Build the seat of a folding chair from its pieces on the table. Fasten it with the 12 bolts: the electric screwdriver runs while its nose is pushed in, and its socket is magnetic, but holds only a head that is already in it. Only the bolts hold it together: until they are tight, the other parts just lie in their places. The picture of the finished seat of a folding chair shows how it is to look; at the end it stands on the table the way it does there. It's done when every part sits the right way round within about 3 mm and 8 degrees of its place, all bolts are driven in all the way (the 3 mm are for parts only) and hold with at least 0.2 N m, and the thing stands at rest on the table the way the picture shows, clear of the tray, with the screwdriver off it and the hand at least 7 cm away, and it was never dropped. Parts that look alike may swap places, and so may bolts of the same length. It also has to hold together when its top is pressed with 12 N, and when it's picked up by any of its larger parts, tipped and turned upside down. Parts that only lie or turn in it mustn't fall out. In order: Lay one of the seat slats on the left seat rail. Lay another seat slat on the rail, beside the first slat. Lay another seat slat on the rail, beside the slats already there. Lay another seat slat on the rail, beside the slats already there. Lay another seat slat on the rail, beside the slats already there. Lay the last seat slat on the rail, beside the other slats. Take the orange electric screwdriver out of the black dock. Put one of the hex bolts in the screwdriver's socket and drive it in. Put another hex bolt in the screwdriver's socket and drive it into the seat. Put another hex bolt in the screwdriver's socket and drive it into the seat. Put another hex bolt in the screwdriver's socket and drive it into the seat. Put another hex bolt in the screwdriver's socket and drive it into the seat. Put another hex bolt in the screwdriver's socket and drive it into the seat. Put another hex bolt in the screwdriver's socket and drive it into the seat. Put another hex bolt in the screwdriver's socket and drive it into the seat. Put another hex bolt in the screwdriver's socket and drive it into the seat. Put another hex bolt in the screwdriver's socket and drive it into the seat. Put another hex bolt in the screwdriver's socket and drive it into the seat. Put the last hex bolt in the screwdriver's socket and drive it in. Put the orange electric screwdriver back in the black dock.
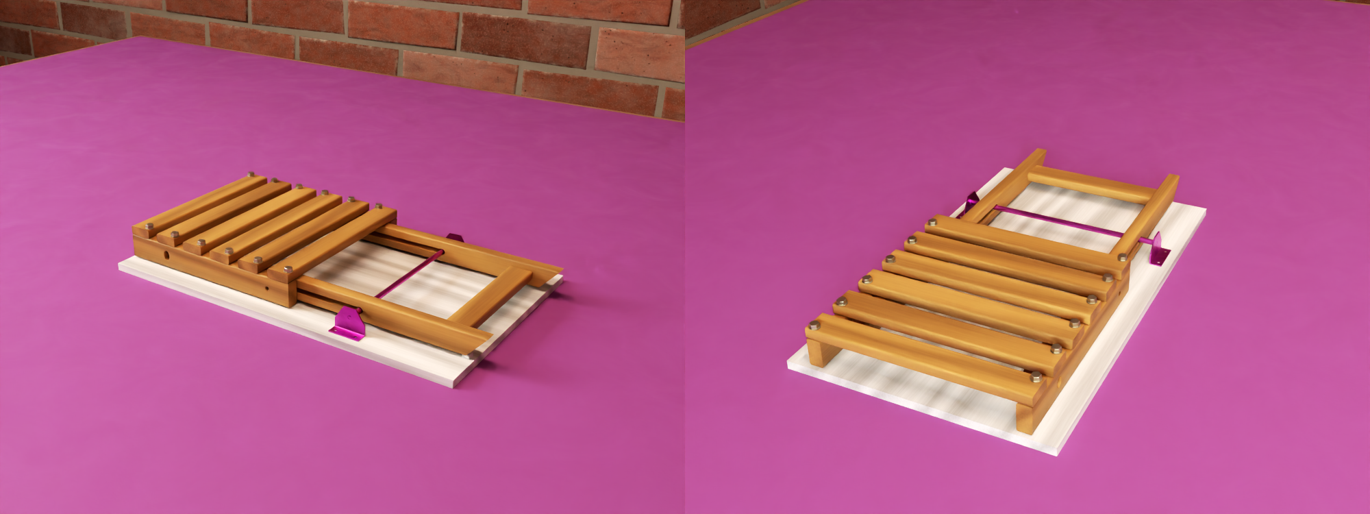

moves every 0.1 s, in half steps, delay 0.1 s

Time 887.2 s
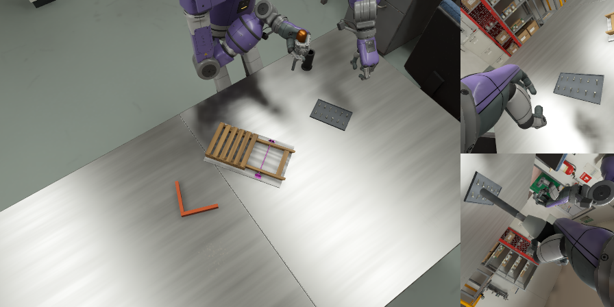C563 R554712446505509401600507506000t535561604i520536570m506535569r491532564e469739467 L613741454500600501468499595015t517475607i517432608m507457574r490460566e616696551

hold
Rr499511486
hold
Ri501511489
hold
hold
hold
hold
hold
hold
Rr500511486
hold
hold
Rr499511486
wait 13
Rr498511486
hold
hold
hold
Rm500510489r499511486
hold
hold
hold
R500500498
R500502490502498498500 L498502498500506500500
R500506480503496494500 L495504493500514500500t500499500
R501514462506492491500 L490508488500528502500t500497499i500503499m500500499
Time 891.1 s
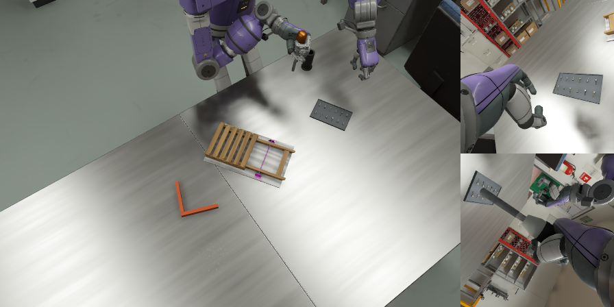C563 R554713444506510401600506507000t535561604i520536570m506535569r491532564e467739465 L612742453500600501472499596015t517475607i517432608m507457574r490460566e616696551

R503518443506486489500 L483512483498542502500t501494498i501506498m500500497r500500497
R501516421507482485500 L480518478497554504500t501492497i502508497
R495510407508478481500i501511488e422456406 L477522473497562504500t501495498i501505498m500500497r500500497
R485500399508476479500 L475522469497566504500t500495499i500504499m500500497r500500497
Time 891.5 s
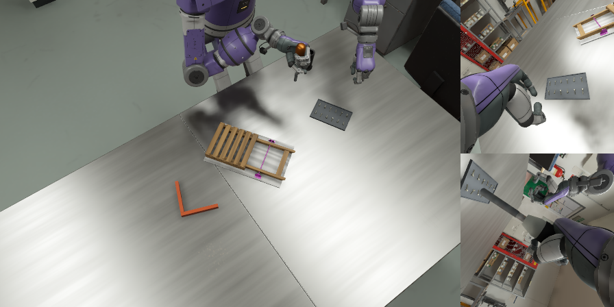C563 R555716429519512402598495518000t535561604i520536570m506535569r491532564e455733451 L608745449498600500507500600004t518467604i519439605m507457571r490460563e617697547

R476488400506474479500 L475524469497568504500t500498500m500500497r500500497
R467474404504472478500r500511487 L473526470497570504500t500496499i500503500m500500497r500500497
R462464409502472478500 L473528470497568504500t501495498i501504499m500500497r500499497
R458454413501474476500e411422467 L473532470497568504500t499503502i499497503m500500503r500500506
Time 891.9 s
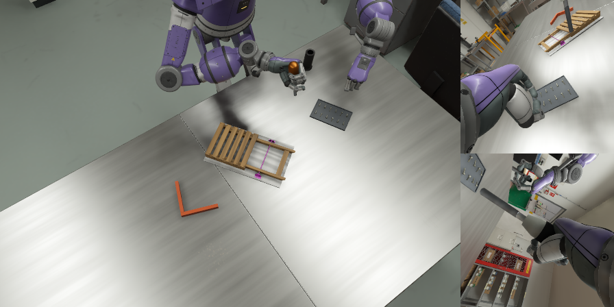C563 R549710407541508409590478538000t535561604i520536570m506535569r491532564e435719437 L602751442494600500558503582000t518462603i519443605m507457567r490460559e616701536

R455450414497474475500 L473536472498570502500t499505503r500500507
R459448427496474477500m499510488 L478534475498562502500m499500506
R461446438496476479500r499511487 L480532478498558502500t500502501m499500504
R459444439497478481500 L483534481498552502500
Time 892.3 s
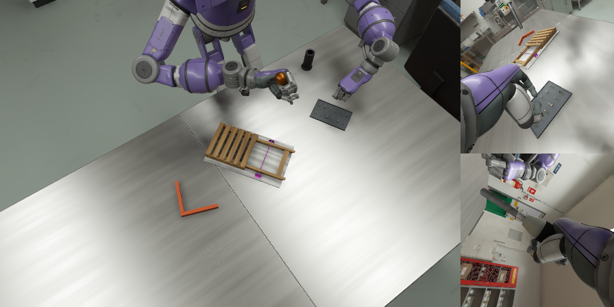C563 R542701395555499417579467552000t535561604i520536570m505535569r491532564e424713440 L598757438493600501585506553004t517467606i518438608m506457573r490460566e612705519

R452444432499478482500e547578572 L485540481498546502500
R444444428502478480500 L489546484498536502500
R440450428506476481500 L492550488500524500500
R446456439507478483500m500511489 L495548493500512498500
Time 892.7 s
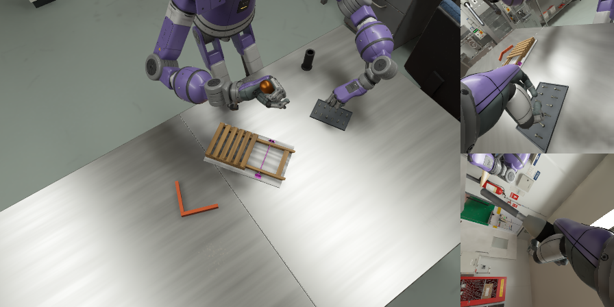C563 R530689379569492428562455565000t535562604i520536570m505535569r491532564e433725449 L595768434492600502596507528004t517467606i518438608m506457574r490460566e606707506

R458464455508484489500 L499536496
R472474474507490493500i502511489 L500522498
R484482487505494497500 L502512500500500500500
Rr498511487
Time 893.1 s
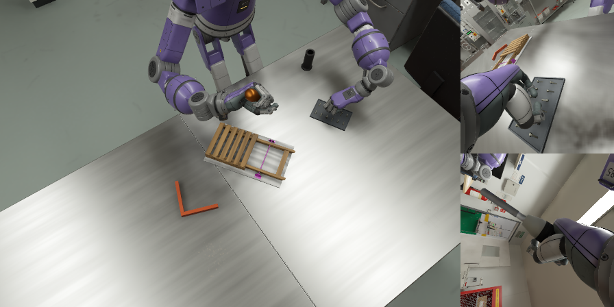C563 R525685375574492433555450567000t535562604i520536570m505535569r491532564e434723445 L595772434492600502596507527004t517467606i518438608m506457574r490460566e604708503

L500502498
hold
hold
R500498500
Rr499511488
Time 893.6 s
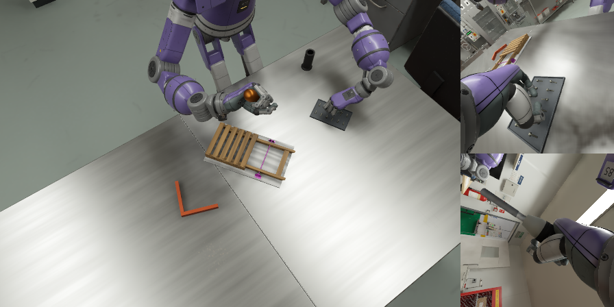C563 R525685374574492433555450567000t535562604i520536570m505535569r491532564e434723444 L595772434492600502596507527004t517467606i518438608m506457574r490460566e604708503

Ri501511488m500511490
hold
hold
hold
hold
hold
hold
hold
hold
Rr499512488
hold
hold
hold
hold
hold
hold
hold
Rm501511489
hold
hold
hold
Rm500511489
Ri501511488
hold
hold
Rm499511489
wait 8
Rr498511488
hold
hold
Rm500511489
hold
hold
hold
hold
hold
Rm501511489
hold
hold
hold
Rr499512489
hold
hold
Ri501510487m500510489
hold
Rr499511488
Rm499511489
hold
hold
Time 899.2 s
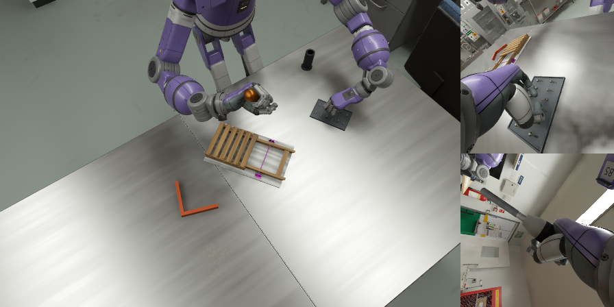C563 R525685374574492433555450567000t535562604i520536569m505535569r491532564e434723444 L595772434492600502596507527004t517467606i518438608m506457574r490460566e604708503

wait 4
Ri501511488
Rm500511489 L498500502500500498500
L497502506501500496500
L495508507501500494500
L494510509501500492500
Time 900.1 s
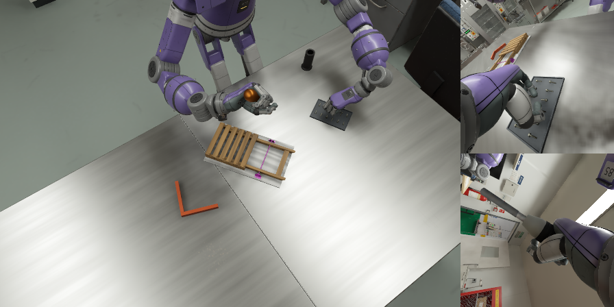C563 R525685374574492433555450567000t535562604i520536570m505535569r491532564e434723444 L595773434495600502596505527004t517467606i518438608m506457574r490460566e604708504

L495510507501500492500
L497510507501500494500
L497510504501500496500
L498510502
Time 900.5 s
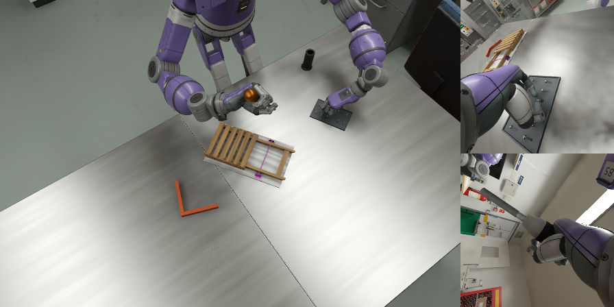C563 R525685374574492433555450567000t535562604i520536570m505535569r491532564e434723444 L594775436499600503596500527004t517467606i518438608m506457574r490460566e604709506

Rr499511487 L500510500
L502512500
Rm501511489 L502510500
L500500500
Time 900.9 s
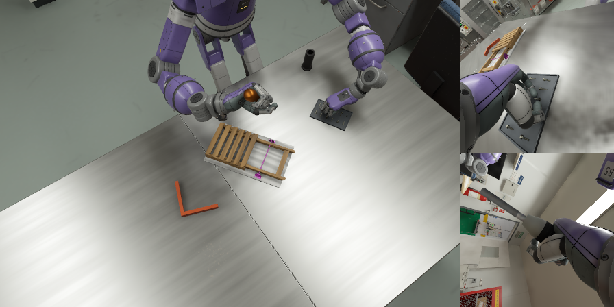C563 R524685374574491433555450567000t535562604i520536570m506535569r491532564e434723444 L594777436499600503596500527004t518467606i518439607m506457574r490460566e604710505

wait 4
Rm500511489
hold
Ri502511488 Li500501500
Rm499511490r498511488 L502504502500500502500
L502506502499500504500t500498500i500503500
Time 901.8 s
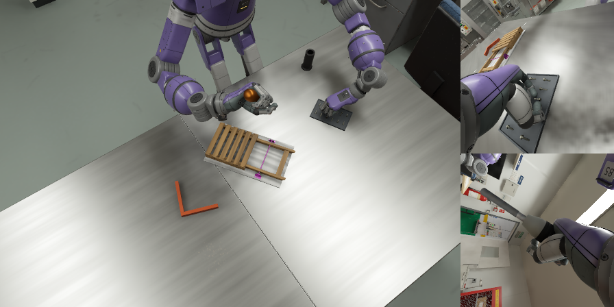C563 R524685374574492433555450567000t535562604i520536569m506535569r491532564e434723444 L594777436499600503596500527004t517467606i518438608m506457574r490460566e604710505

L500508502t500498499i500502499
Lt501496498i501504498m500499498r500500498
L500506502t501494498i501505498m500500497r500500497
Lm500500497r500500497
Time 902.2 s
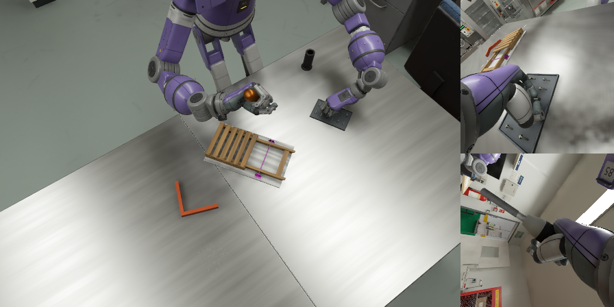C563 R524685374574492433555450567000t535562604i520536570m505535569r490532564e434723444 L594777436497600503596502527000t518463604i519442606m506457572r490460564e603710505

Ri501511488r499512488 Lm500500497r500500497
Rm500511489 Lt500498500i500502500m500500497r500500497
L500504500i500502500m500500497r500500497
L500506500t500498499i500503500m500500497r500499497
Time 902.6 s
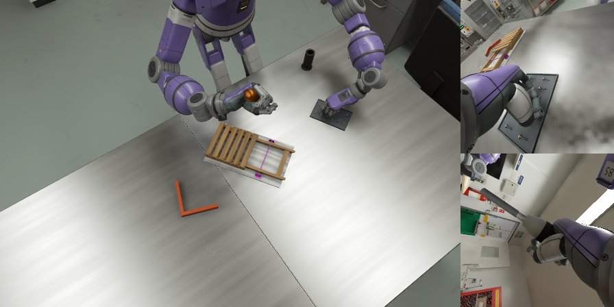C563 R524685374574492433555450567000t535562604i520536570m505535569r491532564e434723444 L594778436497600503596502527000t518460604i519445605m506457568r490460561e603710505

Lm500500497r500499497
Lt500497499m500500497
Lm500499498r500499498
Lm500499498
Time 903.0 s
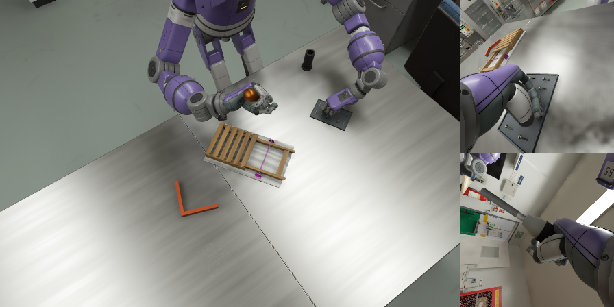C563 R524685375574491433555450567000t535562604i520536570m505535569r491532564e434723444 L594778436497600503596502527000t518460604i519446605m506456564r490458557e603710505

Li500503500m500499499r500499499
L500504500m500499499r500499499
hold
Lt500496499
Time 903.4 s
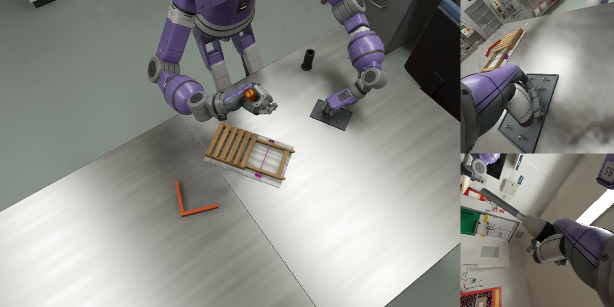C563 R524685374574492433555450567000t535562604i520536570m505535569r491532564e434723444 L594777436497600503596502527000t518460604i519446605m506455563r490457556e603710505

hold
Rm501511489
Li501503499
hold
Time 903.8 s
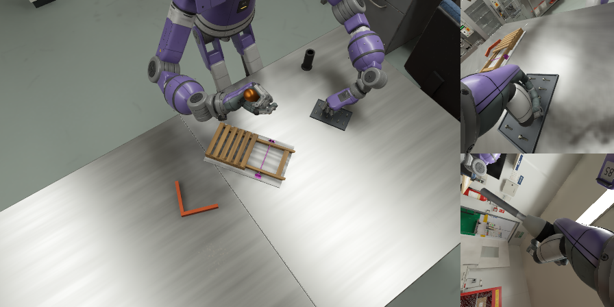C563 R524685374574491433555450567000t535562604i520536570m506535569r491532564e434723444 L594777436497600503596502527000t518459605i519446606m506455563r490457556e603710505

Lt500497499i500502500e466534498
L500504502t500498499m500500502r500500501
Ri501511489m500511489 L499498504r500501502
L502488502m500501503r500501503
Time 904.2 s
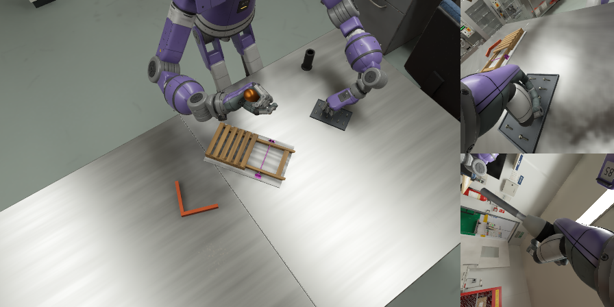C563 R524685374574492433555450567000t535562604i520536570m506535569r491532564e434723444 L594777436497600503596502527000t518459605i519446606m506455564r490457556e599714505

L502476500
L500472500i501503499
Rm499511489 L500482500t500497499
L498492500t500496498i501504498m500499499r500500499
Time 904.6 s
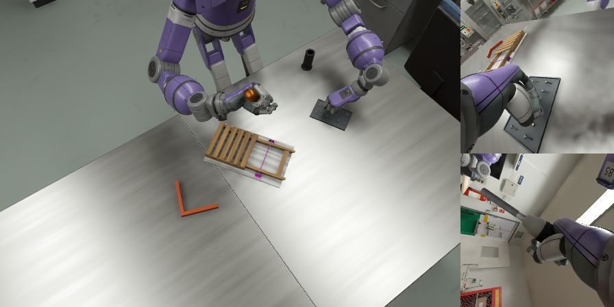C563 R524685374574491433555450567000t535562604i520536570m506535569r491532564e434723444 L594773436498600503596502527000t518459605i520446607m506456566r490458559e601713506

Lt500495498i500505498m500499498r500499498
hold
L500500500m500500498
Li501505497r500500499
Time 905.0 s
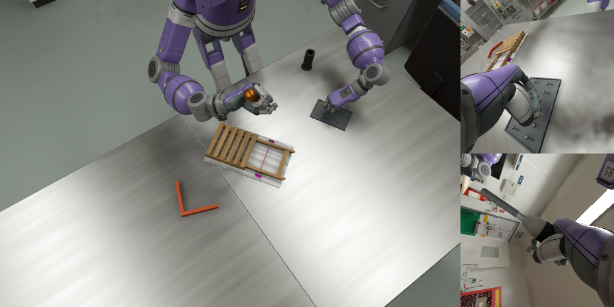C563 R525685374574492433555450567000t535562604i520536570m505535569r491532564e434723444 L594773436498600503596502527000t518459606i519447607m506455563r490457556e601713506

hold
hold
Rm500511489
Ri501511488
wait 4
Rr499512489
hold
hold
hold
Rm501511489r499511488
hold
Ri502510488
hold
hold
Rm500511489
hold
hold
Rm499511489
Lt501495498i501505496
hold
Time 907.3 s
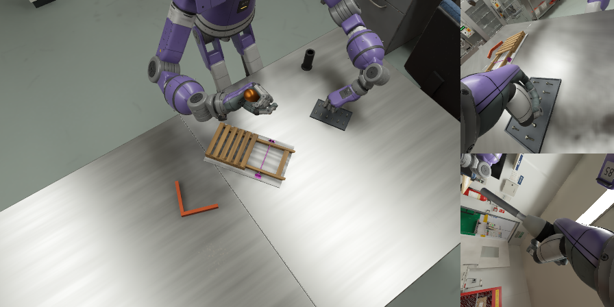C563 R525685374574492433555450567000t535562604i520536570m505535569r491532564e434723444 L594773436497600503596502527000t518459606i519447607m506455563r490457556e601713506

hold
Ri501511488
hold
Rr499511487 L500494500
L500484500
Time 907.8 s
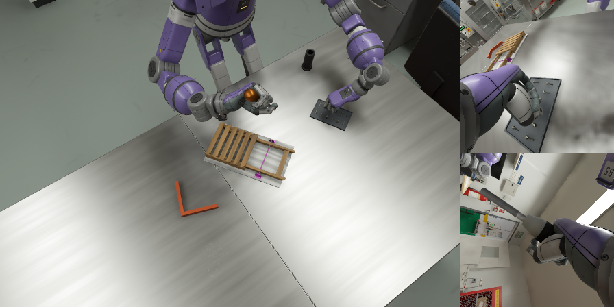C563 R525685374574492433555450567000t535562604i520536570m505535569r491532564e434723444 L594772436497600503596502527000t518459606i519446607m506455563r490457556e601713506

L498468500
Rr498511488 L496454501502496502500
L488446498504490509500
L481448490507480518500
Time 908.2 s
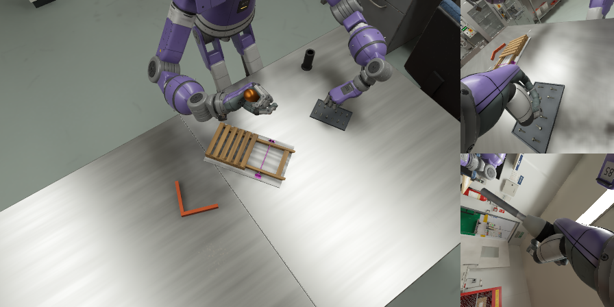C563 R525685374574491433555450567000t535562604i520536570m505535569r491532564e434723444 L593764436495600504595504530000t518459606i519446607m506455563r490457556e603712508

L473456481510468524500
L464470475512458531500
L459478470513452537500
L457482469513448539500
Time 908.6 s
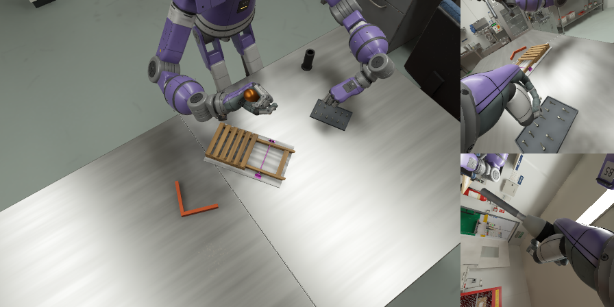C563 R525685374574492433555450567000t535562604i520536570m505535569r491532564e434723444 L585756431473596508581518555000t518459606i519446607m506455563r490457556e600714508

L457482471513446541500
Rm500511490 L454480473513446539500
Rr499511488 L454482473515448539500
L453488471515448539500
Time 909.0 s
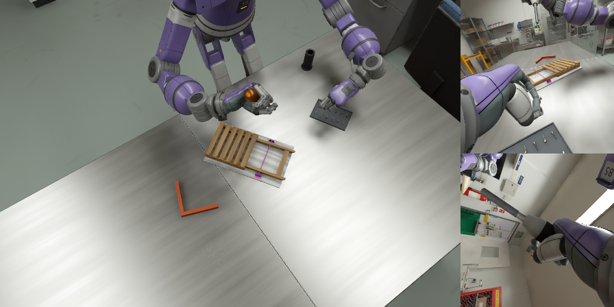C563 R525685374574492433555450567000t535562604i520536570m505535569r491532564e434723444 L575752425445584501547529583000t518459606i519446607m506455563r490457556e595721513

L453494471515446541500e465536536
L452496473513446541500
L450500474513446541500
Rm501511489 L450502474513446539500
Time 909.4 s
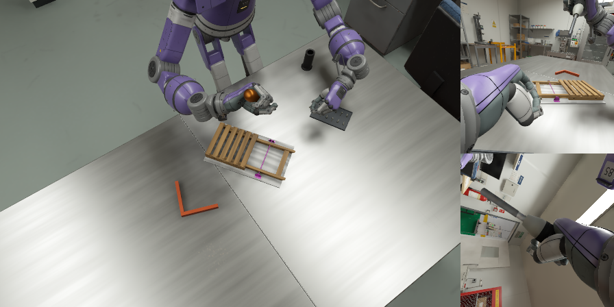C563 R525685374574492433555450567000t535562604i520536570m505535569r491532564e434723444 L564750418426566485505527596000t518459606i519446607m506455563r490457556e587729520

L448504474515446539500
Ri501510488 L450504474515448539500
L452504477513452537500
Rm500511489 L455502481510456532500
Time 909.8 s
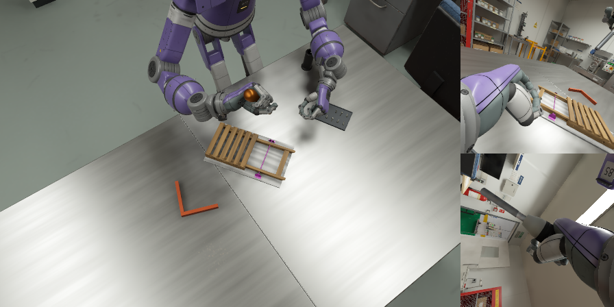C563 R525685374574492433555450567000t535562604i520536570m506535569r491532564e434723444 L553750412420545460460510591000t518459606i519447607m506455563r490457556e574735527

L466500485508466524500e439518513
L477500492507476516500e462510509
R502504500 L487500495504488509500
R506508503
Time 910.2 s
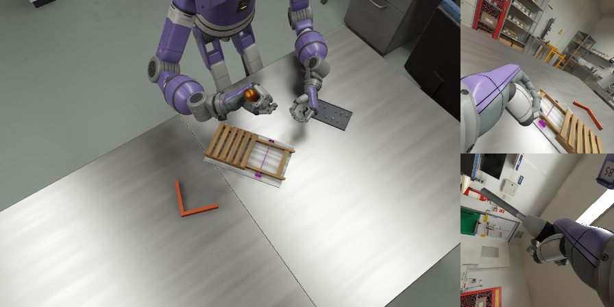C563 R525686374574492433555450567000t535562604i520536570m506535569r491532564e434723444 L548750410423539450446502584000t518459606i519447607m506455563r490457556e564738529

R509516508m499511489
R512522510
R516526511
R516524511
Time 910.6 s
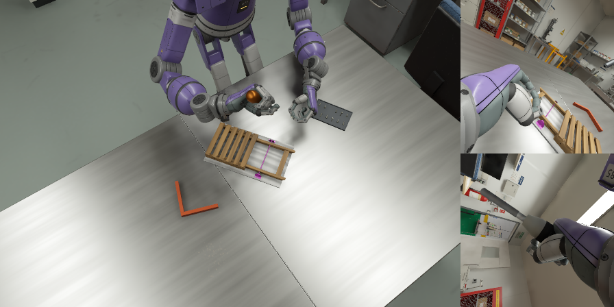C563 R527689376574491433555450567000t535562604i520536570m505535569r491532564e436725447 L548750410423539450446502584000t518459606i519447607m506455563r490457556e564738529

R511518508
R505510505 Li501506496
hold
R502500500
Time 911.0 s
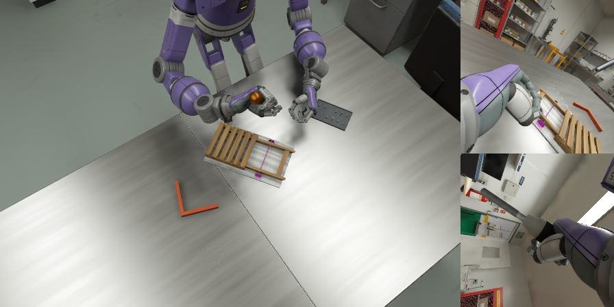C563 R529692377574492433555450567000t535562604i520536570m505535569r491532564e437726448 L548750410423539450447502584000t518459606i519447607m506455563r490457556e564738529

Rr499512488
hold
Rm500511489
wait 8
Ri501511488
hold
hold
Rm501511489
hold
hold
hold
hold
Rm500511489
hold
hold
hold
Rm499511489
hold
Lt500496499
hold
hold
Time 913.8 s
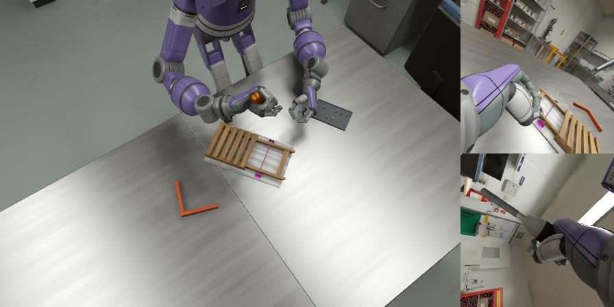C563 R529692377574492433555450567000t535562604i520536570m505535569r491532564e437726448 L548750410423539450447502584000t518459606i519447607m506455563r490457556e564738529

Lt501496498
hold
hold
R504506503
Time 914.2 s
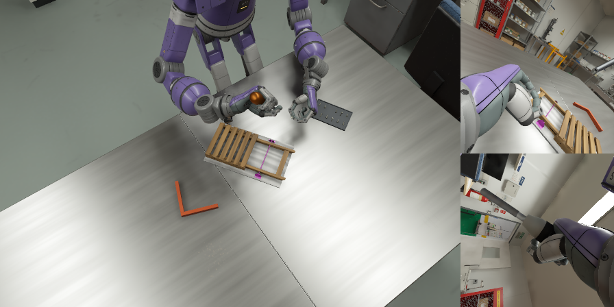C563 R529692377574492433555450567000t535562604i520536570m505535569r491532564e437726448 L548750410423539450447502584000t519459606i519448606m506455563r490457556e564738529

R511518508 L500502500502502502500t500495497i501504499e519496497
R526538515500498500500 L500502498504504503500
R498496500502500500500 L500500500500500500500e494502501
Rm500511490 L500498502
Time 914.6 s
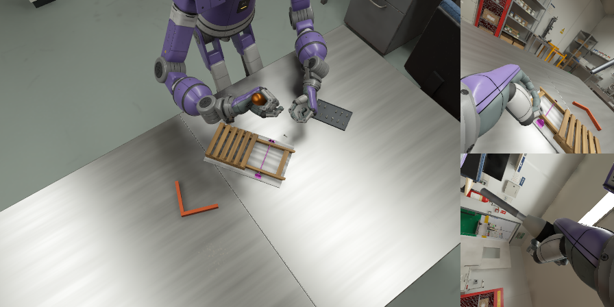C563 R531696379574491433555450567000t535562604i520536570m505535569r491532564e439728450 L549750409422538451447501585000t519458606i520448607m506455563r490457556e566738528

Lt499494497i500504498
R500500500
Lt500494497
Li501505498
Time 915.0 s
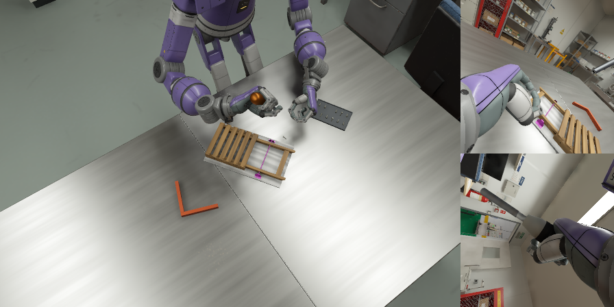C563 R529693378574492433555450567000t535562604i520536570m505535569r491532564e437727448 L548750410422539451447501585000t518458606i519448607m506455563r490457556e565738528

hold
hold
Rm501511489 Lt500494496i501505497
Lt500493496
hold
hold
hold
Rm500511489
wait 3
Rm499511489
hold
hold
Ri502511488
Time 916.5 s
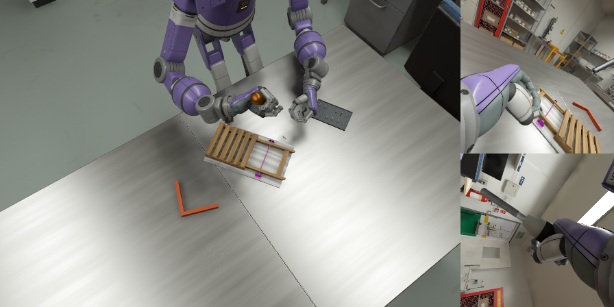C563 R529693378574492433555450567000t535562604i520536570m506535569r491532564e437727448 L548750410422539451447501585000t518458606i519448607m506455563r490457556e565738528

hold
hold
hold
Rr498512489
hold
hold
hold
Rm500511489
Rr499511488
hold
hold
Ri501511488
hold
hold
hold
hold
hold
hold
Rm501511489
hold
hold
hold
hold
Rm500511489r499511487
hold
hold
Rm499511489
hold
hold
hold
hold
hold
hold
hold
hold
Rm500511489r499511488
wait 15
Rr498512488
hold
Rm501511489
hold
hold
hold
hold
Rm500511489
hold
Rr499512489
hold
Rm499511489
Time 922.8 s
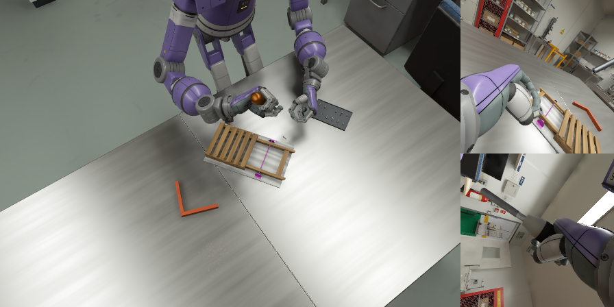C563 R529693378574492433555450567000t535562604i520536570m505535569r491532564e437727448 L548750410422539451447501585000t518458606i519448607m506455563r490457556e565738528

hold
hold
Rr499511488
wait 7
Rm500511489
hold
hold
hold
hold
hold
hold
Rm501511490
Rr499511487
hold
hold
Rm500511489
hold
hold
hold
Rm499511489
hold
hold
hold
hold
hold
hold
Rr498511488
hold
hold
hold
hold
hold
Rr499512488
Rm500511489
Ri501511489
hold
hold
hold
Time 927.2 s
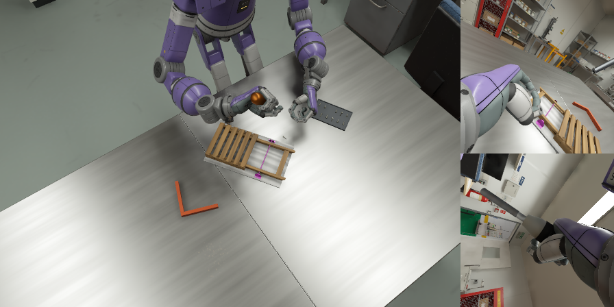C563 R529693378574492433555450567000t535562604i520536570m505535569r491532564e437727448 L548750410422539451447501585000t518458607i519448607m506455563r490457556e565738528

Rm501511489
hold
hold
hold
hold
hold
Rm500511489r499512488
hold
hold
hold
Rm499511489
Ri502511488
hold
hold
hold
hold
hold
hold
hold
hold
Ri501511488
hold
hold
hold
Rm500511490
hold
hold
hold
hold
hold
hold
Rm500511489
hold
hold
hold
hold
hold
hold
hold
hold
hold
hold
hold
Ri501510488
Rr498511488
hold
hold
hold
hold
hold
hold
Rr499511488
hold
hold
Rm501510489
hold
hold
hold
hold
Rm500511489
hold
hold
hold
Rm499511489
Rr499512488
hold
hold
hold
hold
hold
hold
hold
Rm500511489
hold
hold
hold
hold
hold
hold
hold
hold
hold
hold
hold
hold
hold
Ri502511488
hold
Rm501511490
hold
hold
hold
Rm500511489
hold
Ri501511488m499511489
hold
hold
hold
hold
hold
hold
hold
hold
hold
hold
hold
hold
hold
hold
Rr499511488
hold
hold
hold
hold
hold
hold
hold
hold
hold
Rm500511489
hold
hold
hold
Rr498511488
hold
hold
Ri501511489
hold
hold
Rr499511488
hold
hold
hold
hold
hold
hold
hold
Ri501511488
hold
hold
hold
Rr499511488
hold
hold
hold
hold
hold
hold
Ri502511488
hold
hold
hold
hold
hold
hold
hold
hold
Rr500511488
hold
hold
hold
Rr499511488
hold
hold
hold
Rr498511488
Ri501511488
hold
hold
hold
hold
hold
hold
hold
hold
hold
hold
hold
hold
hold
Rr499511488
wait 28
Rr500511488
hold
hold
Ri501510488
Rr499511488
hold
hold
hold
hold
hold
Rr498511488
hold
hold
hold
hold
hold
hold
hold
hold
Rm501511489
hold
hold
hold
Rm500511489
Rr499511488
hold
hold
hold
Rm499511489
hold
hold
hold
Ri502511488
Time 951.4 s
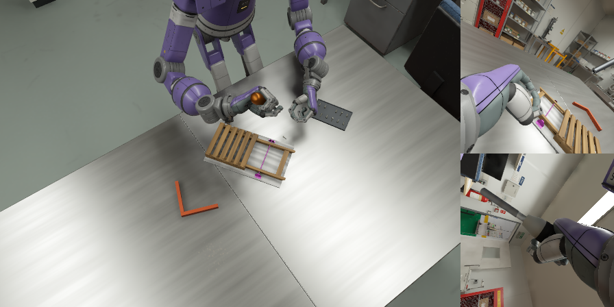C563 R529693378574492433555450567000t535562604i520536570m506535569r491532564e437727448 L548750410422539451447501585000t518458606i519448607m506455563r490457556e565738528

hold
hold
hold
hold
hold
hold
hold
hold
Ri501511488
Rm500511490
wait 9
Rm501511489
hold
hold
hold
Rm500511489
hold
hold
Rr500511488
Rm499511489
hold
hold
Rr499511488
hold
hold
hold
hold
Rr498511488
Ri501511489
hold
hold
Rm500511489
hold
hold
hold
hold
Rr499511488
hold
hold
hold
hold
Ri502511488
hold
Rm501511489
hold
hold
hold
Rm500511489
hold
hold
Rm499511489
hold
hold
hold
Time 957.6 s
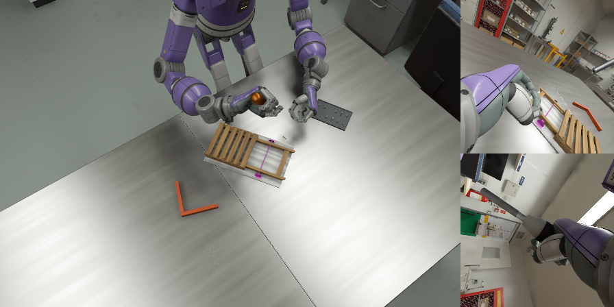C563 R529693378574492433555450567000t535562604i520536570m505535569r491532564e437727448 L548750410422539451447501585000t518458607i520448607m506455563r490457556e565738528

hold
hold
hold
Ri501511488
hold
hold
hold
hold
Rm500511489
hold
hold
hold
Rr500511488
hold
hold
hold
Rr499511488
hold
hold
hold
hold
Rr498511488
hold
hold
hold
hold
hold
hold
hold
hold
hold
Rr499511488
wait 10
Rm501511489
hold
hold
hold
hold
Rm500511489
hold
hold
Rm499511489
R500498500 Lt500495497i501504498
R496492497500500502500 L507500505503500494500t500494496i501505497
R493484495 L516500513507498487500e516496511
R488476490 L533500529513498476500t500496497i500503498m500500502r500500502
R484470487 L549500542520498467500t500499499i500500499m500501506r500501505
R484468487 L568502552527496456500t499506500i499493501m500501510r500503509
